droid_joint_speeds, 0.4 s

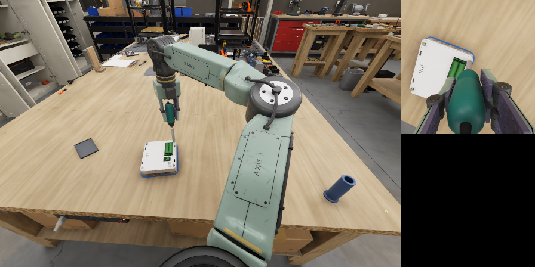R joints 29 112 -87 81 -68 94 25, 771 150 188, 1 3 -100, 49 -87 -2, 33. Torso joints 588. Base. Camera 240 4 565, 75 3 -66, 5 -100 0

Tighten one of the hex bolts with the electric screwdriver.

[0.01, -0.01, -0.01, 0.02, -0.01, -0.02, 0.01, 1.00, 0.000, 0.000, 0.000, 0.000]
